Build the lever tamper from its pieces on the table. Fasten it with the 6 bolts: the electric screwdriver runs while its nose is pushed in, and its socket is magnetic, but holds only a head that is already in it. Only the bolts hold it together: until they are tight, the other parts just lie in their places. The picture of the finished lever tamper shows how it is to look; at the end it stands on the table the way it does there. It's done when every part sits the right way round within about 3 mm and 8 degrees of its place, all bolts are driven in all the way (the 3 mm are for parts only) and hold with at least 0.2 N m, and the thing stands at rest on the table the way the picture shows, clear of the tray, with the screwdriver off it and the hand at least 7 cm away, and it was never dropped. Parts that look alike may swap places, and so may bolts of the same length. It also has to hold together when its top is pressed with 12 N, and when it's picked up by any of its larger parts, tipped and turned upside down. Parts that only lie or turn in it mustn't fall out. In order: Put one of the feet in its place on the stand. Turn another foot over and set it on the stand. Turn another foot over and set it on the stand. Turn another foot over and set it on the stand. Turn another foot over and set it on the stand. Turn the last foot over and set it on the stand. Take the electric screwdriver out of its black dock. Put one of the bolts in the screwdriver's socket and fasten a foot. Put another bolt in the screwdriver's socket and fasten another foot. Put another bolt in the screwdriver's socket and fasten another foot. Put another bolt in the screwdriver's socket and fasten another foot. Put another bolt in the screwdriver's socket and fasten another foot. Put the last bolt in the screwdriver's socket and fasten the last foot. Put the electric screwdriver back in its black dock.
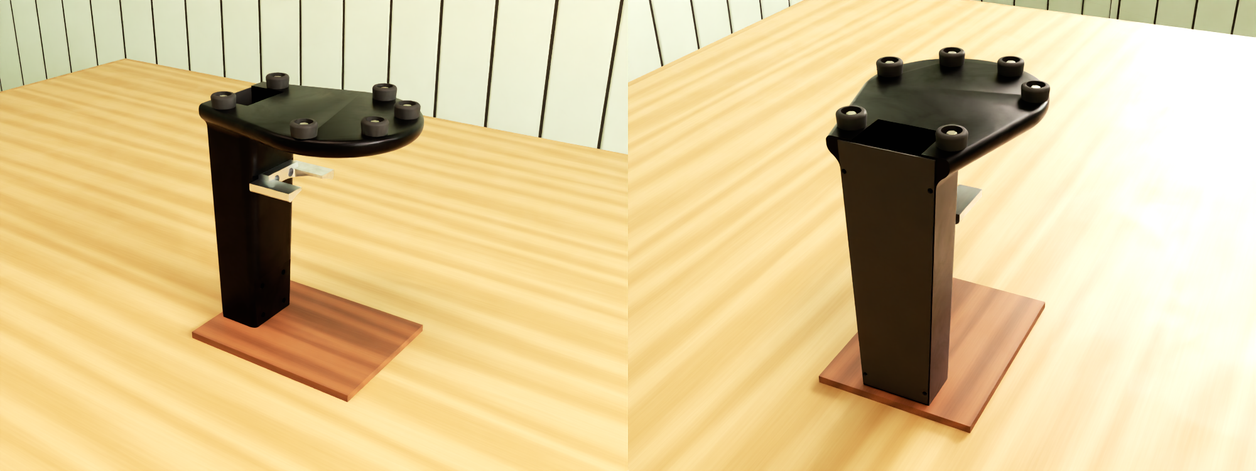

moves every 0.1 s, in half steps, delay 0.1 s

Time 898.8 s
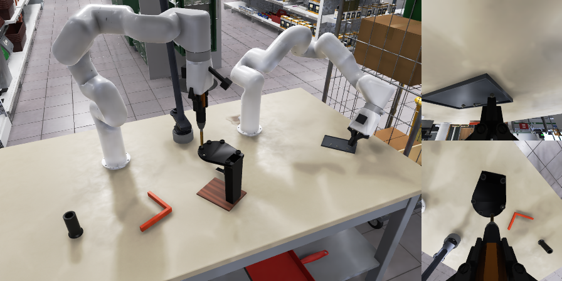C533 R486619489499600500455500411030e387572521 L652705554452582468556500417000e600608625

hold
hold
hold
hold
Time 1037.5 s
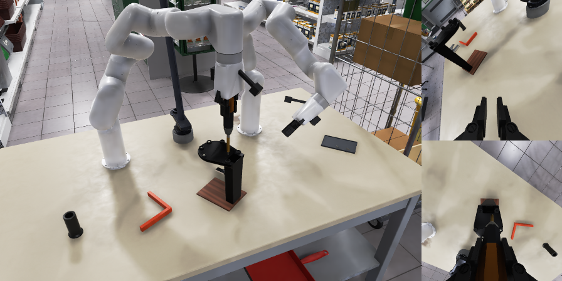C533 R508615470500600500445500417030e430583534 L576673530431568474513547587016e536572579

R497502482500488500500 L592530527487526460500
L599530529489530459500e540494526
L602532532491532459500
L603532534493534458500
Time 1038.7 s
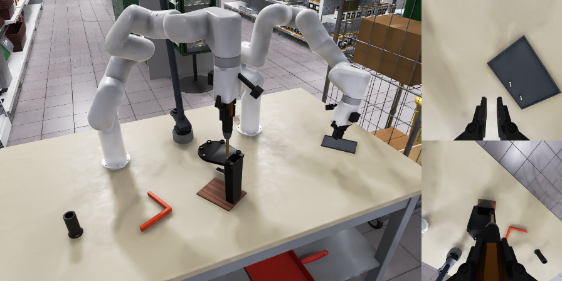C533 R507616468500600500449500414030e430583533 L635691549486599495591515540016e567574604

L556534514506524478500
L538532510504516484500
L518530505504510491500e520510497
L505522503
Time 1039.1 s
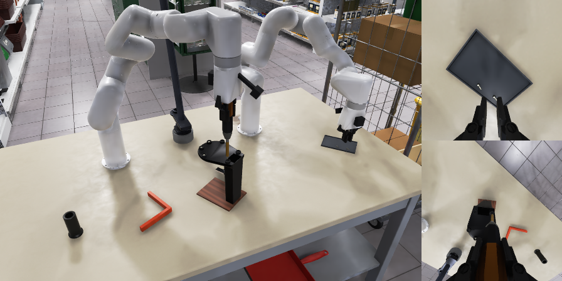C533 R507616468500600500449500414030e430583533 L646698553499600499597501525016e576579607

L499514498
hold
L498502499
hold
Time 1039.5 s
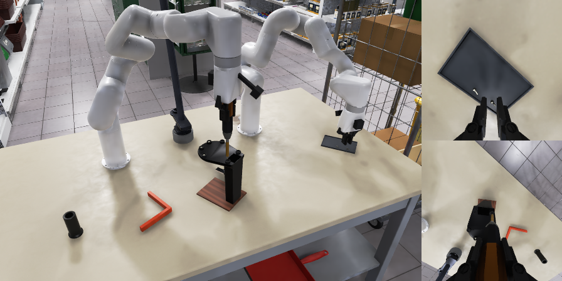C533 R507616468500600500449500414030e430584532 L646701553500600500597500524016e578580607

hold
hold
hold
hold
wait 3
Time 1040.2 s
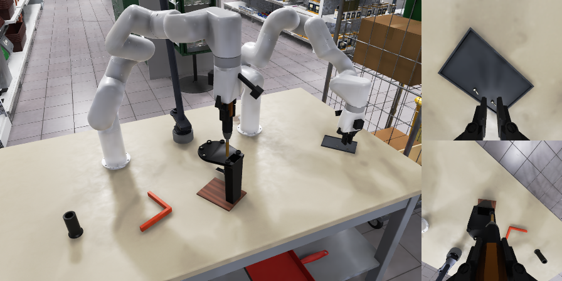C533 R507616468500600500449500414030e430584532 L646701553500600500597500525016e578580607

hold
hold
hold
hold
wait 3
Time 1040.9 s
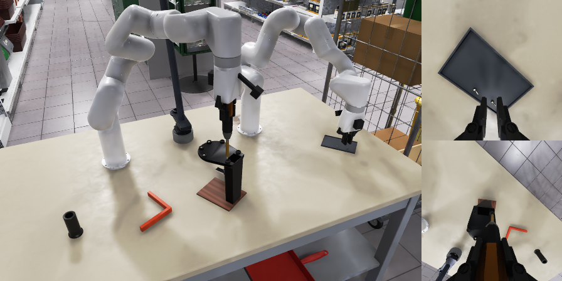C533 R507616468500600500449500414030e430584532 L646701553500600500597500525016e578580607

hold
hold
hold
hold
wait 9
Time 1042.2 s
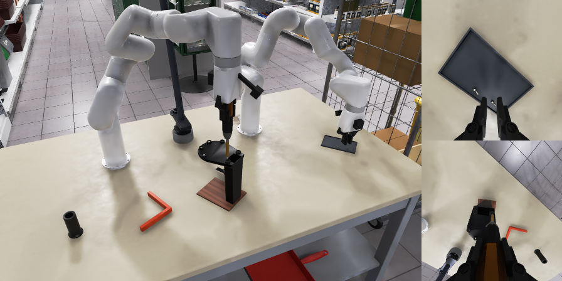C533 R507616468500600500449500414030e430584532 L646701553500600500597500525016e578580607

hold
hold
hold
hold
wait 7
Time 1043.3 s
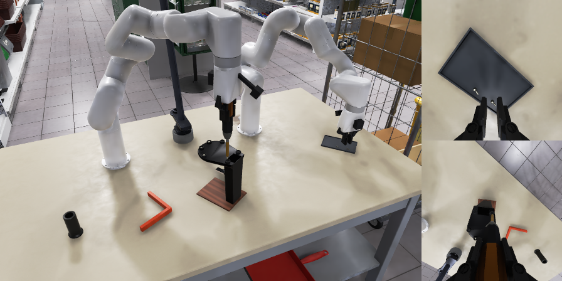C533 R507616468500600500449500414030e430584532 L646701553500600500597500525016e578580607

hold
hold
hold
hold
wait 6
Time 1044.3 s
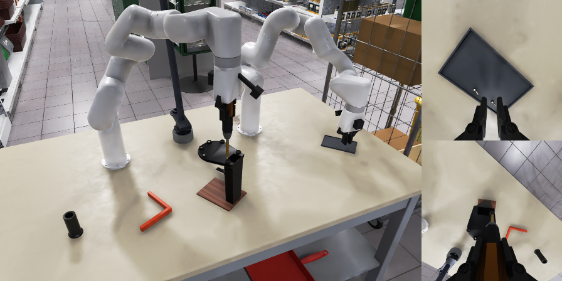C533 R507616468500600500449500414030e430584532 L646701553500600500597500525016e578580607

R500502500 L495502503511502503500
R502506501 L489502505524506506500
R502508501 L482502503540512510500
R502508501 L479502508553514511500
